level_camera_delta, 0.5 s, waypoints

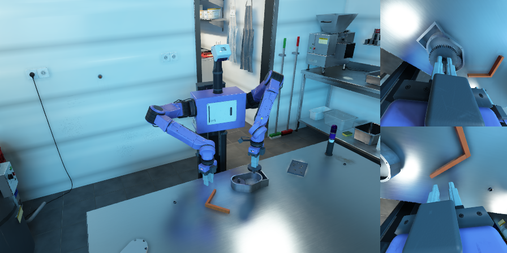R 54 872 1131, 1 100 1, -72 1 -69, 26. L 315 818 1197, -2 100 0, -60 -1 -80, 11. Base. Camera 964, -2 43 90, 100 5 0

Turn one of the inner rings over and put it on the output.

R398504467499502501500 L466501488499490500489 B500500500
